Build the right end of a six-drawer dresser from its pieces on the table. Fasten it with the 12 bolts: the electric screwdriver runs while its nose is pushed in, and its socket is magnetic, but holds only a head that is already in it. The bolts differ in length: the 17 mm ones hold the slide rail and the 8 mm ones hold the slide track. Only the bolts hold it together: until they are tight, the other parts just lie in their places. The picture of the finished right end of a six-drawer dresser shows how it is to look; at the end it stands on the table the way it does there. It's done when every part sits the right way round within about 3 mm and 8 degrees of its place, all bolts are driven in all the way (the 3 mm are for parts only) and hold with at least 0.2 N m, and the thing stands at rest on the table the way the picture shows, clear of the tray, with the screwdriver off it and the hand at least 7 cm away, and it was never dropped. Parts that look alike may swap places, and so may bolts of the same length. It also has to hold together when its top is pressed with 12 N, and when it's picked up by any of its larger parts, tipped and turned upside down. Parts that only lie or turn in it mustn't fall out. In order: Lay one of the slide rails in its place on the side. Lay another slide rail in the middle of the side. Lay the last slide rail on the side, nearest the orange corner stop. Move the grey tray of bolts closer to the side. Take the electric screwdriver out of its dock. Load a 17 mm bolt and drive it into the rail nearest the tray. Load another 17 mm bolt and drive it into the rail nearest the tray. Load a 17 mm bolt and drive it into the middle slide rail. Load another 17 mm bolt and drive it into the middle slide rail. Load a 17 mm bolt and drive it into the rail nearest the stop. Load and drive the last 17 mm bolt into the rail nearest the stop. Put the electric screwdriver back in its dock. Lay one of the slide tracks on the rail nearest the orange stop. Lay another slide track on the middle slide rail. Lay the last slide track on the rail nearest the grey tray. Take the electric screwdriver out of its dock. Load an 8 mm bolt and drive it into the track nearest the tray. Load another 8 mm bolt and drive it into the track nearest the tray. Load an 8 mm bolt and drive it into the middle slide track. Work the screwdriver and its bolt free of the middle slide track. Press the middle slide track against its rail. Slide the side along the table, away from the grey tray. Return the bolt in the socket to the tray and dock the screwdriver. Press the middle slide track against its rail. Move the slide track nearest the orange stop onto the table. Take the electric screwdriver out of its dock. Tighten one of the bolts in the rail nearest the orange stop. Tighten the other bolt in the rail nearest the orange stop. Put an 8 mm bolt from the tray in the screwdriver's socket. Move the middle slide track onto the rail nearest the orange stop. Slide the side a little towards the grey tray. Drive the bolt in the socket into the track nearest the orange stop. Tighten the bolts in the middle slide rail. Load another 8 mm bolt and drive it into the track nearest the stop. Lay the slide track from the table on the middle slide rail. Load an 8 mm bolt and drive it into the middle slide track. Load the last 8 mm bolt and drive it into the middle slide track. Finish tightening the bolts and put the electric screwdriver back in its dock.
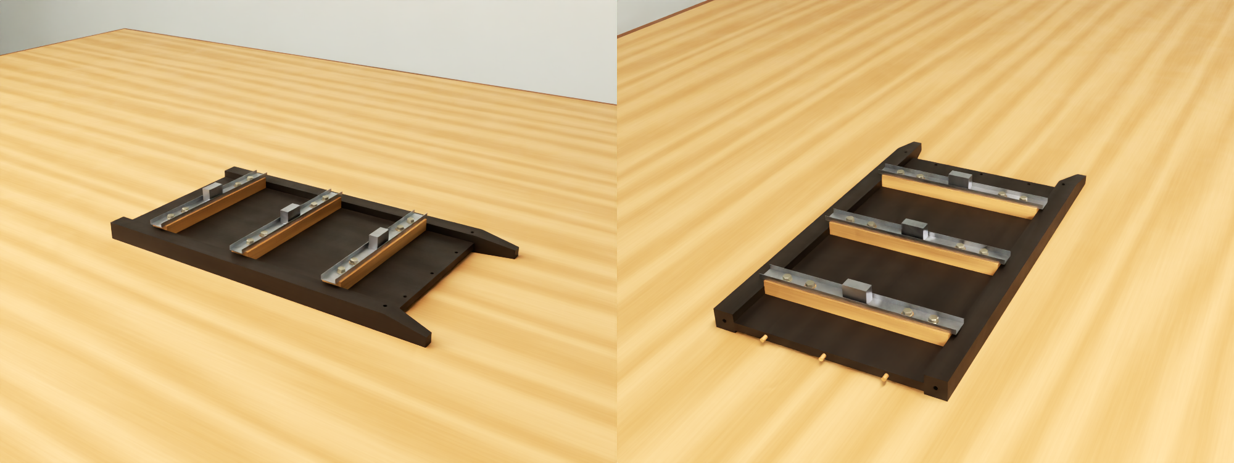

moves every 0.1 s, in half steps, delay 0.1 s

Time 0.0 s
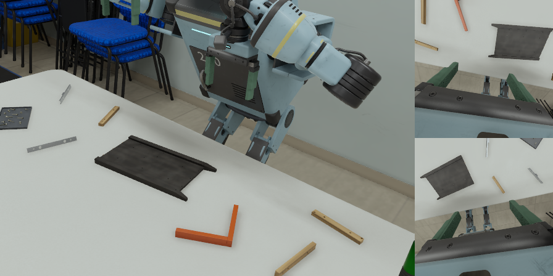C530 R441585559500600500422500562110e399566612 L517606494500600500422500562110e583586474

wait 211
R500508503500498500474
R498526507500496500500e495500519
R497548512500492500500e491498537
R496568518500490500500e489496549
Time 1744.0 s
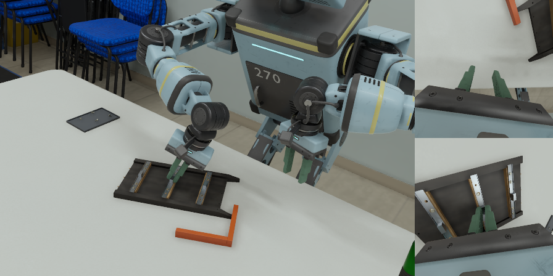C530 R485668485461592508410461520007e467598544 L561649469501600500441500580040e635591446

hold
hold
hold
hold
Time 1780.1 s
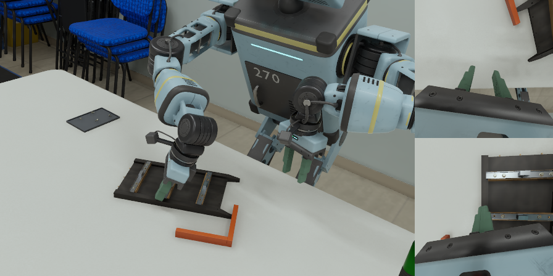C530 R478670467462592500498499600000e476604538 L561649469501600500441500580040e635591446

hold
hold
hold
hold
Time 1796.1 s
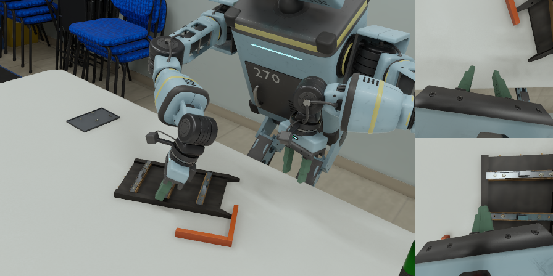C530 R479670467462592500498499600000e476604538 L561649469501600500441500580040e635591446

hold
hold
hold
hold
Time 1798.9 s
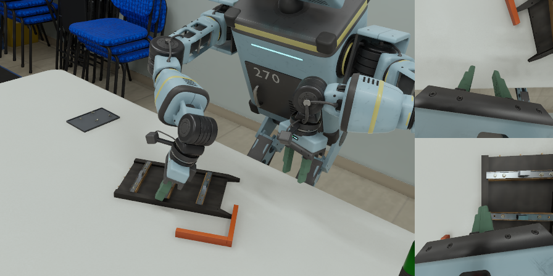C530 R479670467462592500498499600000e476604538 L561649469501600500441500580040e635591446

hold
hold
hold
hold
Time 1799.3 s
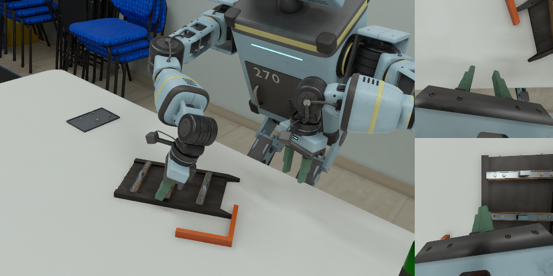C530 R479670467462592500498499600000e476604538 L561649469501600500441500580040e635591446

R542506495
hold
hold
hold
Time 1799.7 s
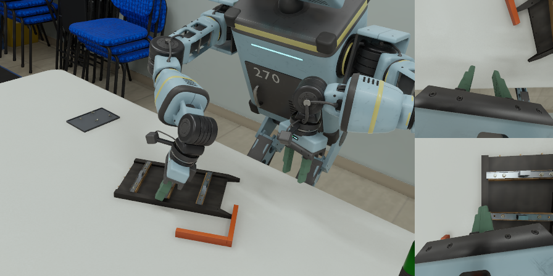C530 R479670467462592500498499600000e476604538 L561649469501600500441500580040e635591446

hold
hold
hold
hold
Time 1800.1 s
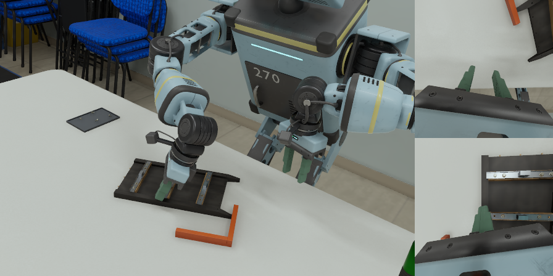C530 R479670467462592500498499600000e476604538 L561649469501600500441500580040e635591446

hold
hold
hold
hold
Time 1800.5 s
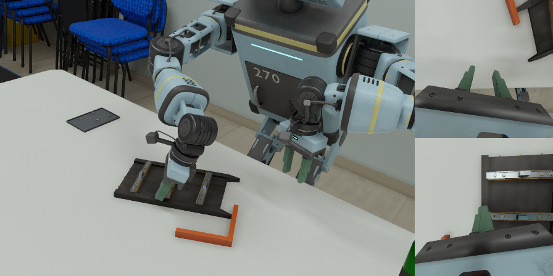C530 R479670467462592500498499600000e476604538 L561649469501600500441500580040e635591446

hold
hold
hold
hold
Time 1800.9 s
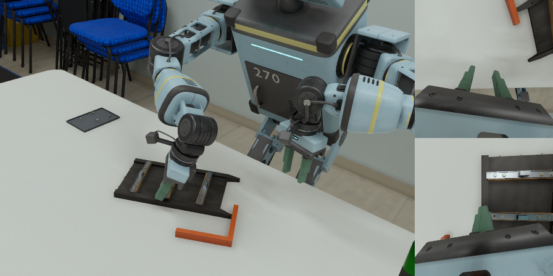C530 R479670467462592500498499600000e476604538 L561649469501600500441500580040e635591446

hold
hold
hold
hold
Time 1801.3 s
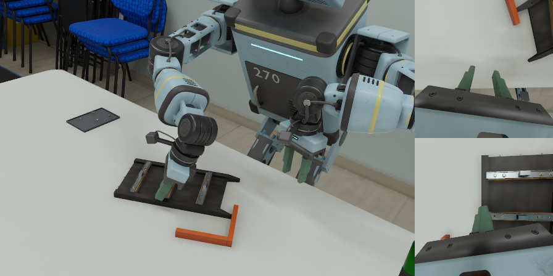C530 R479670467462592500498499600000e476604538 L561649469501600500441500580040e635591446

hold
hold
hold
hold
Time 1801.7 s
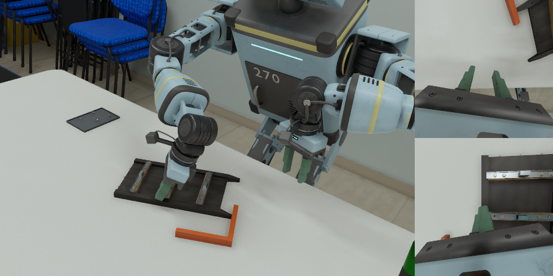C530 R479670467462592500498499600000e476604538 L561649469501600500441500580040e635591446

hold
hold
hold
hold
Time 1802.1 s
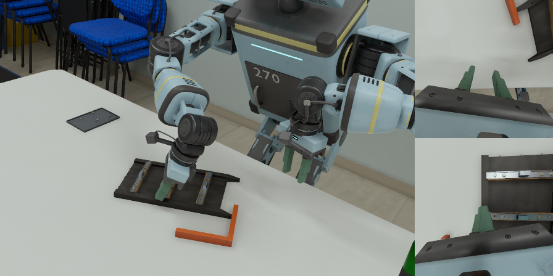C530 R479670467462592500498499600000e476604538 L561649469501600500441500580040e635591446

hold
hold
hold
hold
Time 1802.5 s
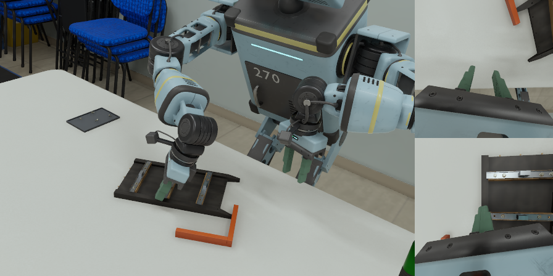C530 R479670467462592500498499600000e476604538 L561649469501600500441500580040e635591446

hold
hold
hold
hold
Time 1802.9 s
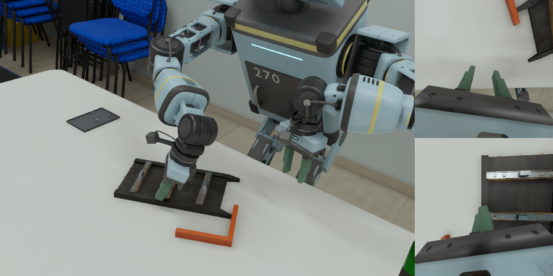C530 R479670467462592500498499600000e476604538 L561649469501600500441500580040e635591446

hold
hold
hold
hold
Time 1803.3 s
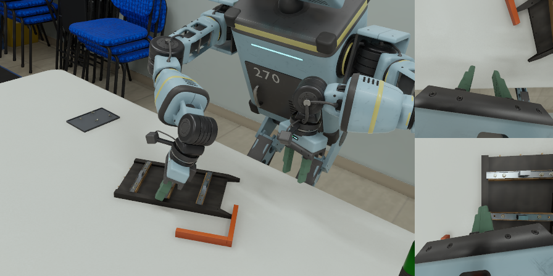C530 R479670467462592500498499600000e476604538 L561649469501600500441500580040e635591446

hold
hold
hold
hold
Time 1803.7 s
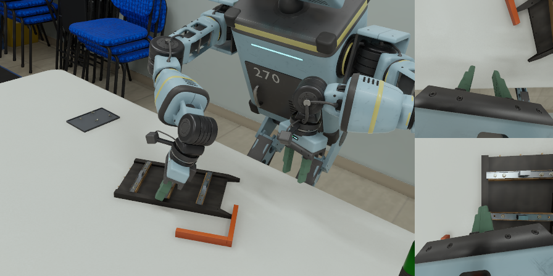C530 R479670467462592500498499600000e476604538 L561649469501600500441500580040e635591446

hold
hold
hold
hold
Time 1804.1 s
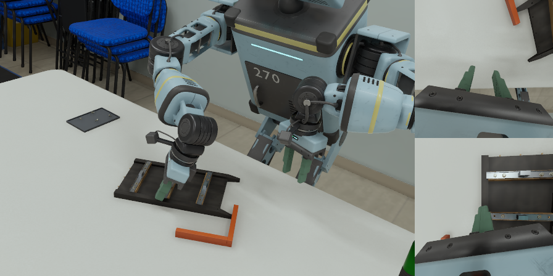C530 R479670467462592500498499600000e476604538 L561649469501600500441500580040e635591446

hold
hold
hold
hold
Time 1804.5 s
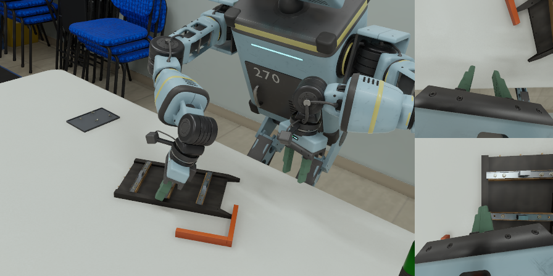C530 R479670467462592500498499600000e476604538 L561649469501600500441500580040e635591446

hold
hold
hold
hold
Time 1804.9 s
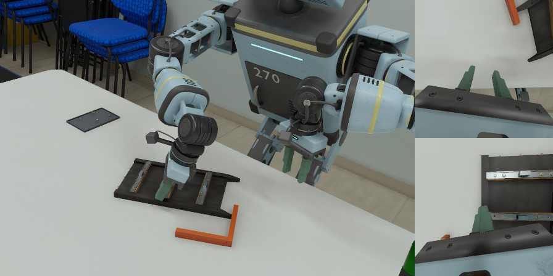C530 R479670467462592500498499600000e476604538 L561649469501600500441500580040e635591446

hold
hold
hold
hold
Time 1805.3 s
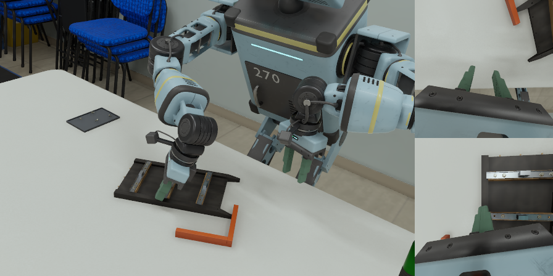C530 R479670467462592500498499600000e476604538 L561649469501600500441500580040e635591446

hold
hold
hold
hold
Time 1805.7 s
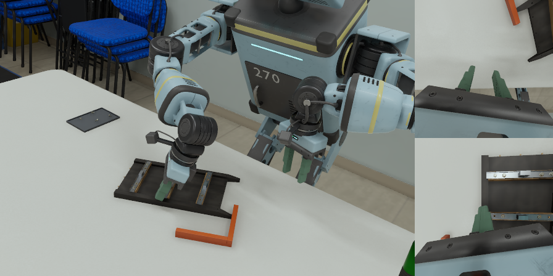C530 R479670467462592500498499600000e476604538 L561649469501600500441500580040e635591446

hold
hold
hold
hold
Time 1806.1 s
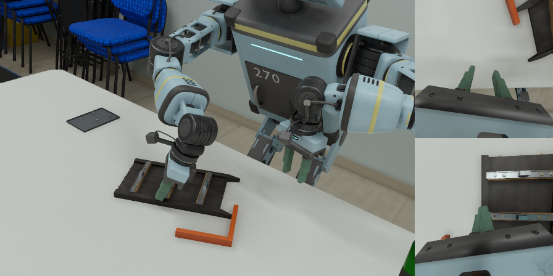C530 R479670467462592500498499600000e476604538 L561649469501600500441500580040e635591446

hold
hold
hold
hold
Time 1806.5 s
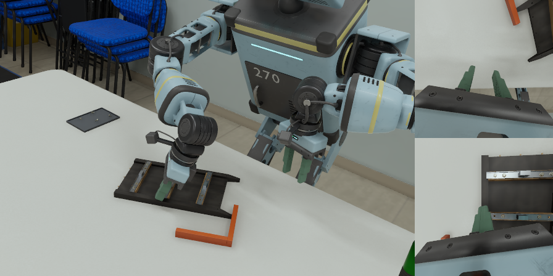C530 R479670467462592500498499600000e476604538 L561649469501600500441500580040e635591446

hold
hold
hold
hold
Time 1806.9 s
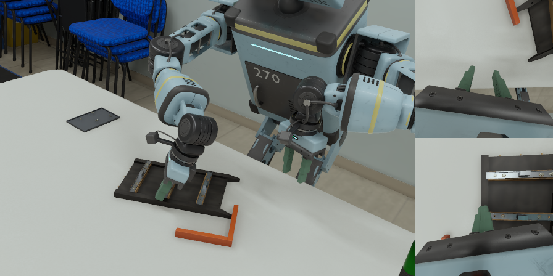C530 R479670467462592500498499600000e476604538 L561649469501600500441500580040e635591446

hold
hold
hold
hold
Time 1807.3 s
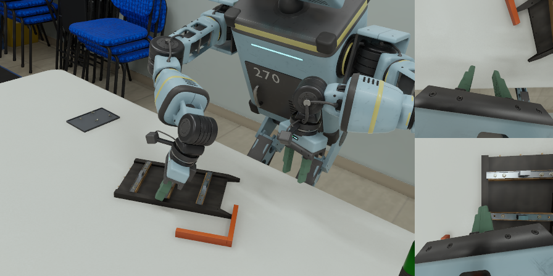C530 R479670467462592500498499600000e476604538 L561649469501600500441500580040e635591446

hold
hold
hold
hold
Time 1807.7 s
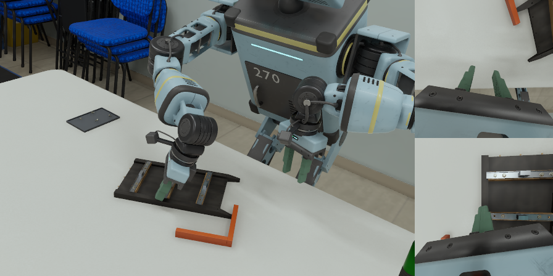C530 R479670467462592500498499600000e476604538 L561649469501600500441500580040e635591446

hold
hold
hold
hold
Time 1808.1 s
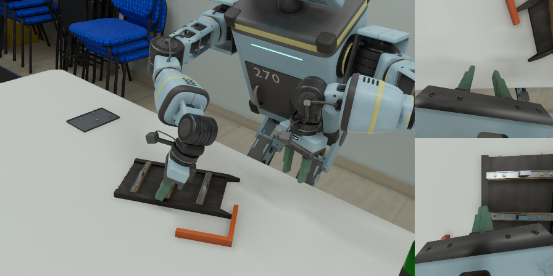C530 R479670467462592500498499600000e476604538 L561649469501600500441500580040e635591446

hold
hold
hold
hold
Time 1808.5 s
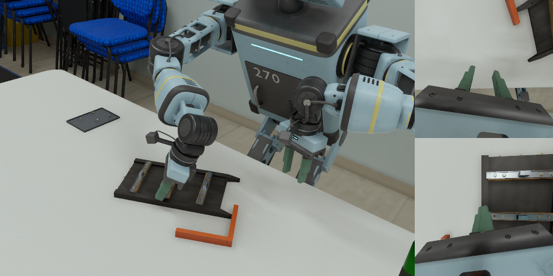C530 R479670467462592500498499600000e476604538 L561649469501600500441500580040e635591446

hold
hold
hold
hold
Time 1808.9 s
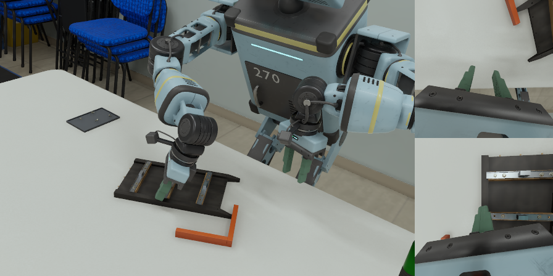C530 R479670467462592500498499600000e476604538 L561649469501600500441500580040e635591446

hold
hold
hold
hold
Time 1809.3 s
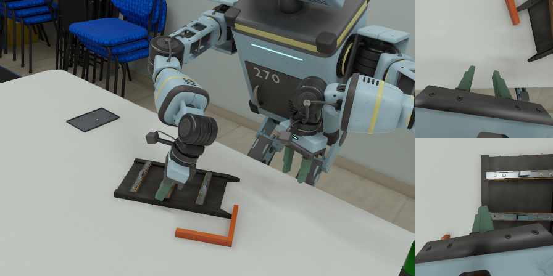C530 R479670467462592500498499600000e476604538 L561649469501600500441500580040e635591446

hold
hold
hold
hold
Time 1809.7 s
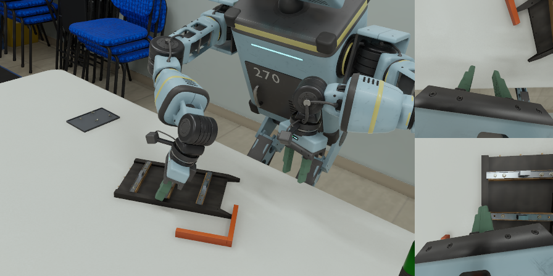C530 R479670467462592500498499600000e476604538 L561649469501600500441500580040e635591446

hold
hold
hold
hold
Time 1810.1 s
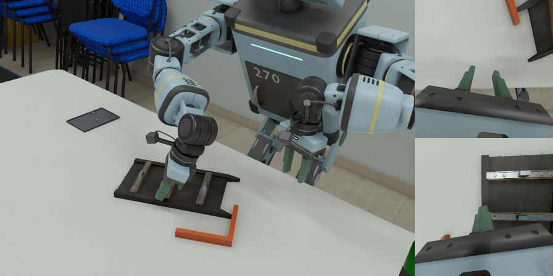C530 R479670467462592500498499600000e476604538 L561649469501600500441500580040e635591446

hold
hold
hold
hold
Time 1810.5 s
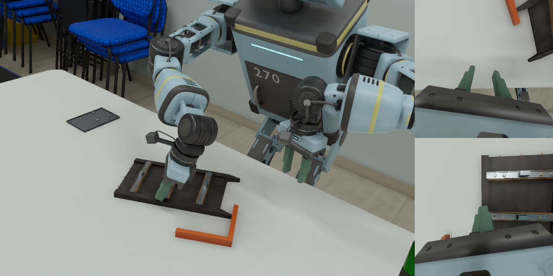C530 R479670467462592500498499600000e476604538 L561649469501600500441500580040e635591446

hold
hold
hold
hold
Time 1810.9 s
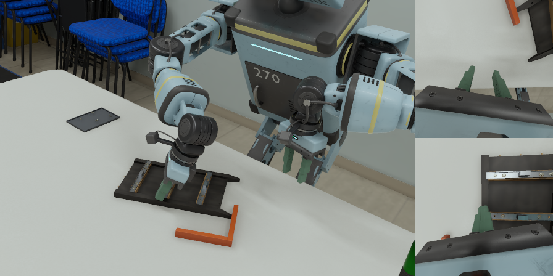C530 R479670467462592500498499600000e476604538 L561649469501600500441500580040e635591446

hold
hold
hold
hold
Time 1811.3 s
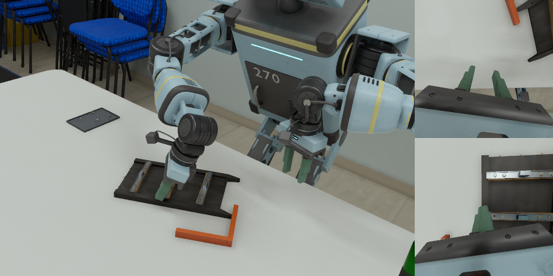C530 R479670467462592500498499600000e476604538 L561649469501600500441500580040e635591446

hold
hold
hold
hold
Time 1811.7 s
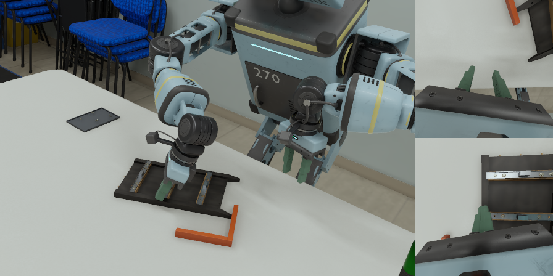C530 R479670467462592500498499600000e476604538 L561649469501600500441500580040e635591446

hold
hold
hold
hold
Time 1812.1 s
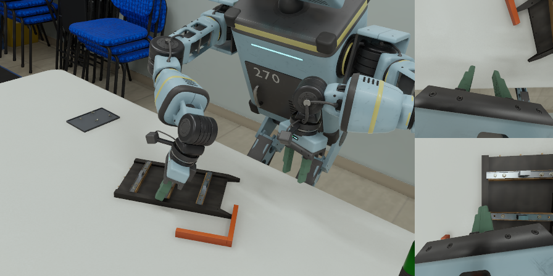C530 R479670467462592500498499600000e476604538 L561649469501600500441500580040e635591446

hold
hold
hold
hold
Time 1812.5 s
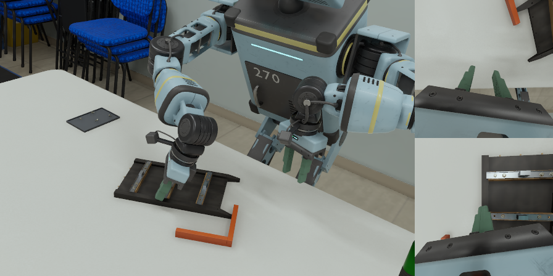C530 R479670467462592500498499600000e476604538 L561649469501600500441500580040e635591446

hold
hold
hold
hold
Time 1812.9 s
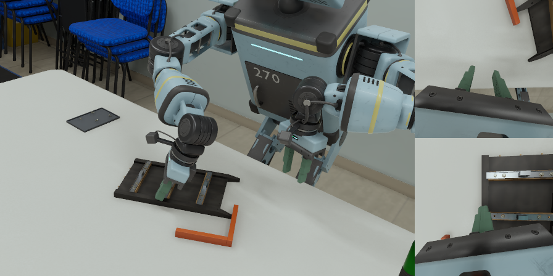C530 R479670467462592500498499600000e476604538 L561649469501600500441500580040e635591446

hold
hold
hold
hold
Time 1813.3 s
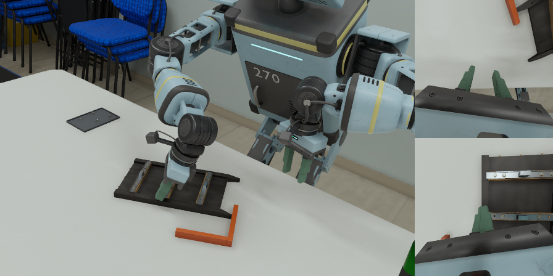C530 R479670467462592500498499600000e476604538 L561649469501600500441500580040e635591446

hold
hold
hold
hold
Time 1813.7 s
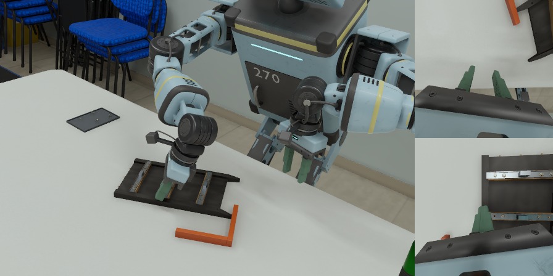C530 R479670467462592500498499600000e476604538 L561649469501600500441500580040e635591446

hold
hold
hold
hold
